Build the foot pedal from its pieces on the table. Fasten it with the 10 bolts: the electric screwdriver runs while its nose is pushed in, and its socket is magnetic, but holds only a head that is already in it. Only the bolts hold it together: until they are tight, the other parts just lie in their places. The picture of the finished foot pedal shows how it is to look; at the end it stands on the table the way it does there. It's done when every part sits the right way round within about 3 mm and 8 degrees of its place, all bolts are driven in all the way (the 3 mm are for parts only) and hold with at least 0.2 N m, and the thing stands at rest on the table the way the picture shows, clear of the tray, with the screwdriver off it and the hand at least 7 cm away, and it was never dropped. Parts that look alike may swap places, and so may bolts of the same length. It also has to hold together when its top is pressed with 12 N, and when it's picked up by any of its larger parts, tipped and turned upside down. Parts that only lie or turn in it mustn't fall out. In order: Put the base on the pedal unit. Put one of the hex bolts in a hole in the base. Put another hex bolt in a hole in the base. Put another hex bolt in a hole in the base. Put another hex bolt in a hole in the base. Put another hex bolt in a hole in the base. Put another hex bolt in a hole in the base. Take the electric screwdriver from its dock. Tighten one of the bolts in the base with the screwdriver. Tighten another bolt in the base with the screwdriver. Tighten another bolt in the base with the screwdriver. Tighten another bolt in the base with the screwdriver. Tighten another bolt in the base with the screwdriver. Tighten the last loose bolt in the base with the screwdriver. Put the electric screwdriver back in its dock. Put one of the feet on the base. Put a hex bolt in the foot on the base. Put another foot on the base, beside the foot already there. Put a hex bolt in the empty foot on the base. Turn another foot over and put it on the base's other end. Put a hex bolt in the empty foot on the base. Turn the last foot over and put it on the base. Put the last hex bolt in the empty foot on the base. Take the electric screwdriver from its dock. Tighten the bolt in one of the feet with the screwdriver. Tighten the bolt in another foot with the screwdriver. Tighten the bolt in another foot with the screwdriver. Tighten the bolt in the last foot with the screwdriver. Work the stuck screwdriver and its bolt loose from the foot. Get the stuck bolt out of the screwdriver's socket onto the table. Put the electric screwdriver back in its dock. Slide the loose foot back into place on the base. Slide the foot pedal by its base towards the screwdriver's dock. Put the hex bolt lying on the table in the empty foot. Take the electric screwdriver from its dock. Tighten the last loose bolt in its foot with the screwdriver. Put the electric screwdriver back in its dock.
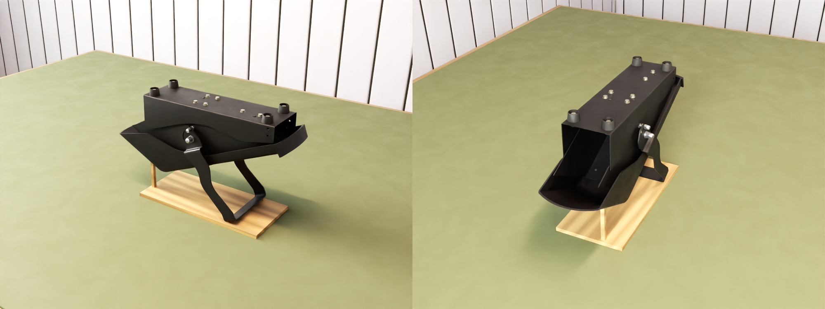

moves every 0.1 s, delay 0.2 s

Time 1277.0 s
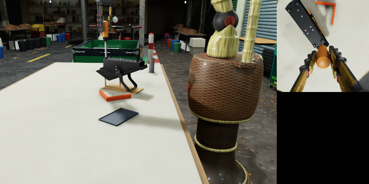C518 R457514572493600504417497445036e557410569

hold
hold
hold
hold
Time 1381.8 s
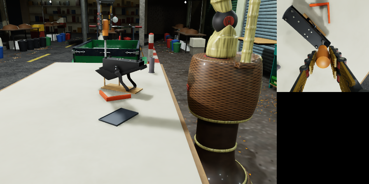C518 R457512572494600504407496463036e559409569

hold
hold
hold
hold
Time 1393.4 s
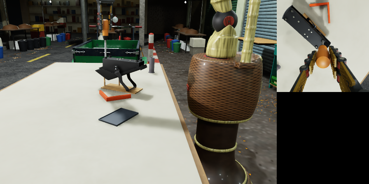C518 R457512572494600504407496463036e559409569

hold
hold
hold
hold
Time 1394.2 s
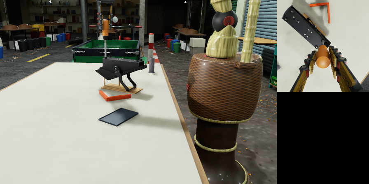C518 R457512572494600504407496463036e559409569

hold
hold
hold
hold
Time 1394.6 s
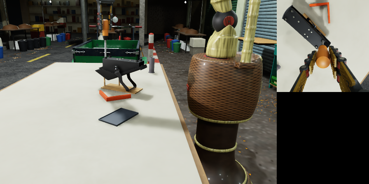C518 R457512572494600504407496463036e559409569

hold
hold
hold
hold
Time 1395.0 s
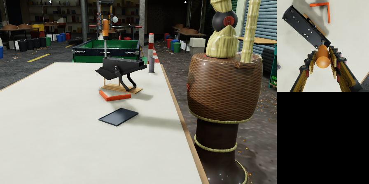C518 R457512572494600504407496463036e559409569

hold
hold
hold
hold
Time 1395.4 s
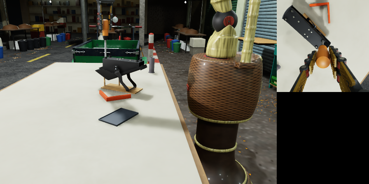C518 R457512572494600504407496463036e559409569

hold
hold
hold
hold
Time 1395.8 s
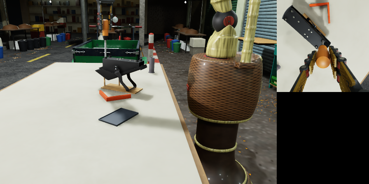C518 R457512572494600504407496463036e559409569

hold
hold
hold
hold
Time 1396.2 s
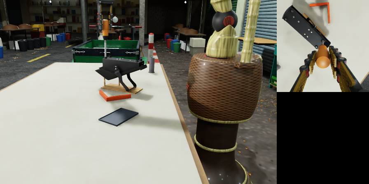C518 R457512572494600504407496463036e559409569

hold
hold
hold
hold
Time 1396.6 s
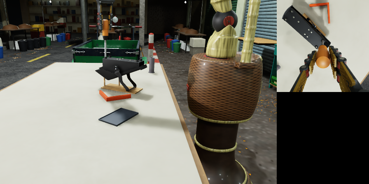C518 R457512572494600504407496463036e559409569

hold
hold
hold
hold
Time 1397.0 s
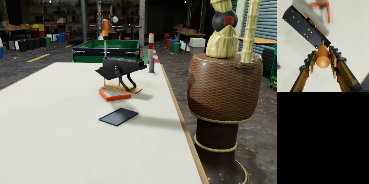C518 R457512572494600504407496463036e559409569

hold
hold
hold
hold
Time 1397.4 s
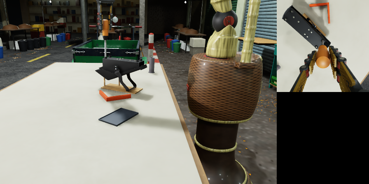C518 R457512572494600504407496463036e559409569

hold
hold
hold
hold
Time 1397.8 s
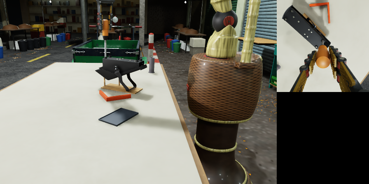C518 R457512572494600504407496463036e559409569

hold
hold
hold
hold
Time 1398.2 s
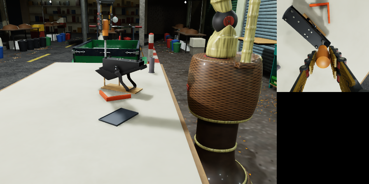C518 R457512572494600504407496463036e559409569

hold
hold
hold
hold
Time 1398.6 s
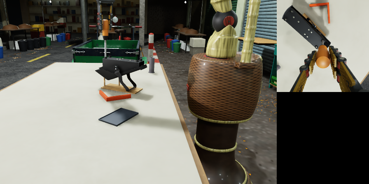C518 R457512572494600504407496463036e559409569

hold
hold
hold
hold
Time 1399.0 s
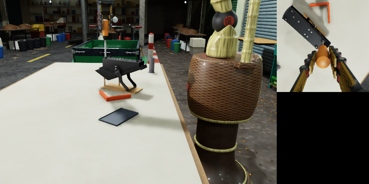C518 R457512572494600504407496463036e559409569

hold
hold
hold
hold
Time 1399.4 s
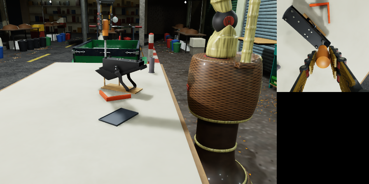C518 R457512572494600504407496463036e559409569

hold
hold
hold
hold
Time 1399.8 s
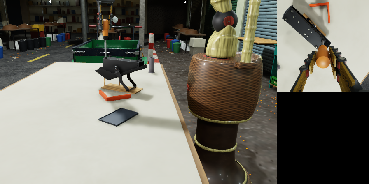C518 R457512572494600504407496463036e559409569

hold
hold
hold
hold
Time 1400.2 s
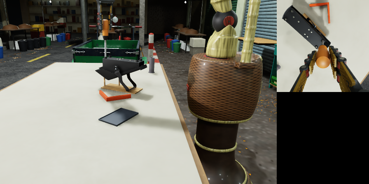C518 R457512572494600504407496463036e559409569

hold
hold
hold
hold
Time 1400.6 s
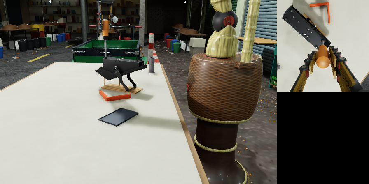C518 R457512572494600504407496463036e559409569

hold
hold
hold
hold
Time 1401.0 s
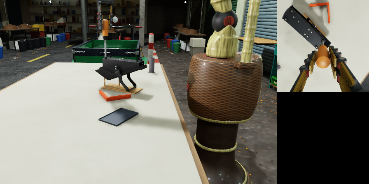C518 R457512572494600504407496463036e559409569

hold
hold
hold
hold
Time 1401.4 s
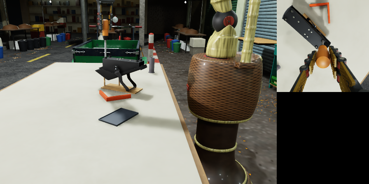C518 R457512572494600504407496463036e559409569

hold
hold
hold
hold
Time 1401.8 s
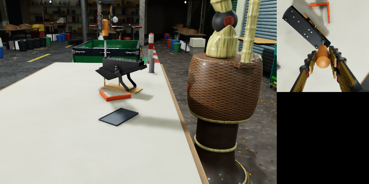C518 R457512572494600504407496463036e559409569

hold
hold
hold
hold
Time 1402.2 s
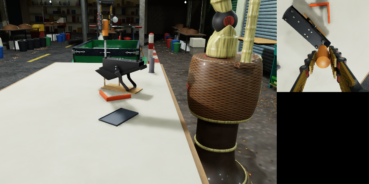C518 R457512572494600504407496463036e559409569

hold
hold
hold
hold
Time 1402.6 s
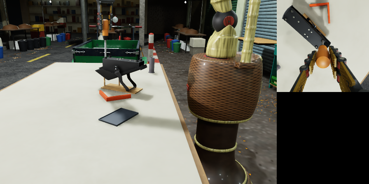C518 R457512572494600504407496463036e559409569

hold
hold
hold
hold
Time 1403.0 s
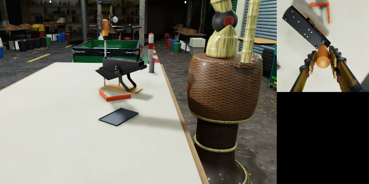C518 R457512572494600504407496463036e559409569

hold
hold
hold
hold
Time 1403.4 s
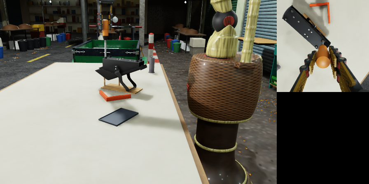C518 R457512572494600504407496463036e559409569

hold
hold
hold
hold
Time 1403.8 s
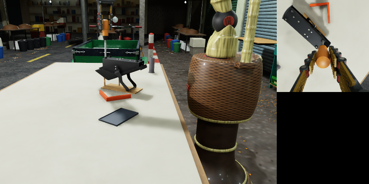C518 R457512572494600504407496463036e559409569

hold
hold
hold
hold
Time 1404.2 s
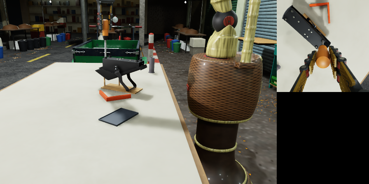C518 R457512572494600504407496463036e559409569

hold
hold
hold
hold
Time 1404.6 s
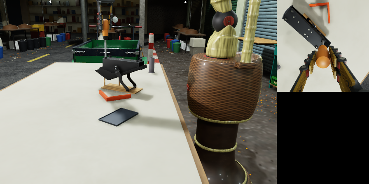C518 R457512572494600504407496463036e559409569

hold
hold
hold
hold
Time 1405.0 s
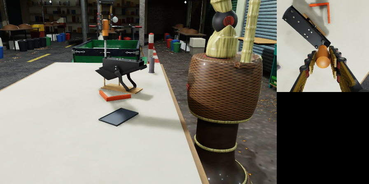C518 R457512572494600504407496463036e559409569

hold
hold
hold
hold
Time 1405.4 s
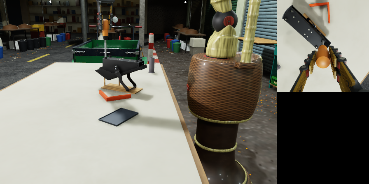C518 R457512572494600504407496463036e559409569

hold
hold
hold
hold
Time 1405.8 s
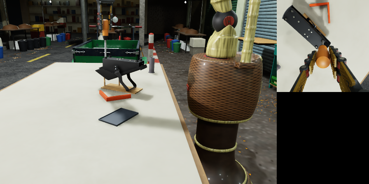C518 R457512572494600504407496463036e559409569

hold
hold
hold
hold
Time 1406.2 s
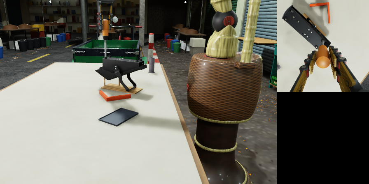C518 R457512572494600504407496463036e559409569

hold
hold
hold
hold
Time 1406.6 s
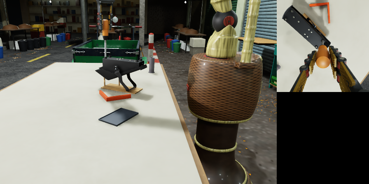C518 R457512572494600504407496463036e559409569

hold
hold
hold
hold
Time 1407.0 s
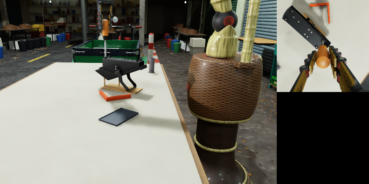C518 R457512572494600504407496463036e559409569

hold
hold
hold
hold
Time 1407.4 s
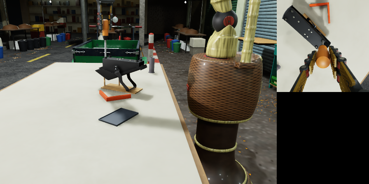C518 R457512572494600504407496463036e559409569

hold
hold
hold
hold
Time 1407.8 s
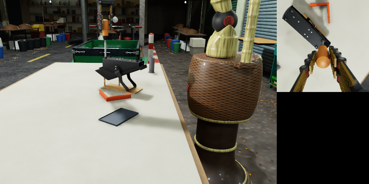C518 R457512572494600504407496463036e559409569

hold
hold
hold
hold
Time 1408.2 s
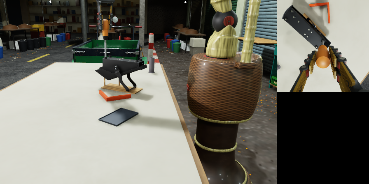C518 R457512572494600504407496463036e559409569

hold
hold
hold
hold
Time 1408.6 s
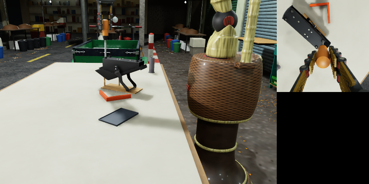C518 R457512572494600504407496463036e559409569

hold
hold
hold
hold
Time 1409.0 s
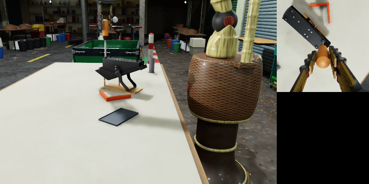C518 R457512572494600504407496463036e559409569

hold
hold
hold
hold
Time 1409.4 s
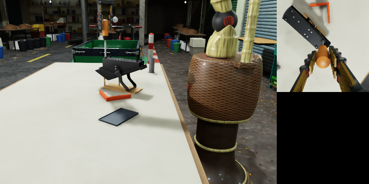C518 R457512572494600504407496463036e559409569

hold
hold
hold
hold
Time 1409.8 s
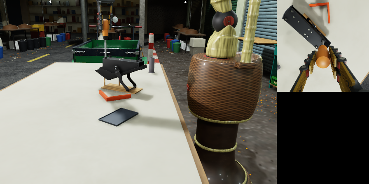C518 R457512572494600504407496463036e559409569

hold
hold
hold
hold
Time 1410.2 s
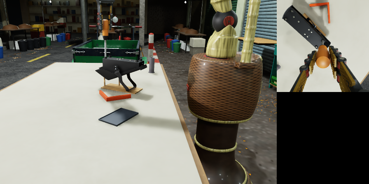C518 R457512572494600504407496463036e559409569

hold
hold
hold
hold
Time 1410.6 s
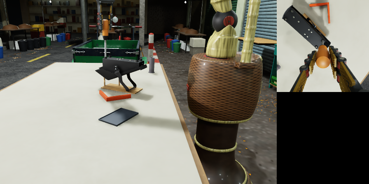C518 R457512572494600504407496463036e559409569

hold
hold
hold
hold
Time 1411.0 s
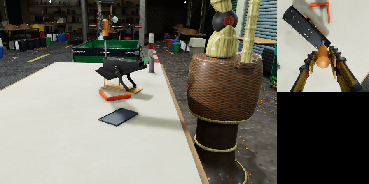C518 R457512572494600504407496463036e559409569

hold
hold
hold
hold
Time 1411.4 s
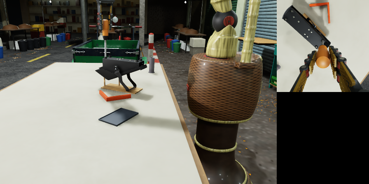C518 R457512572494600504407496463036e559409569

hold
hold
hold
hold
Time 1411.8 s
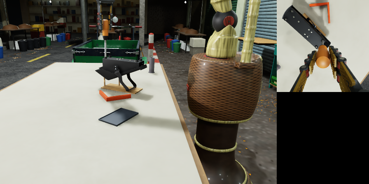C518 R457512572494600504407496463036e559409569

hold
hold
hold
hold
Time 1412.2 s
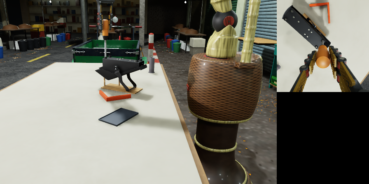C518 R457512572494600504407496463036e559409569

hold
hold
hold
hold
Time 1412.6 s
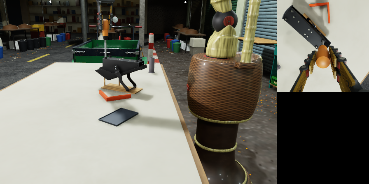C518 R457512572494600504407496463036e559409569

hold
hold
hold
hold
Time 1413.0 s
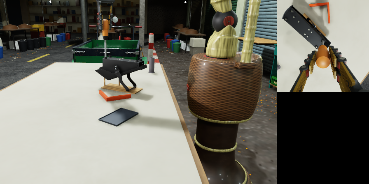C518 R457512572494600504407496463036e559409569

R501496501500500500500
R500497501
R500497500500500499500
R500497500
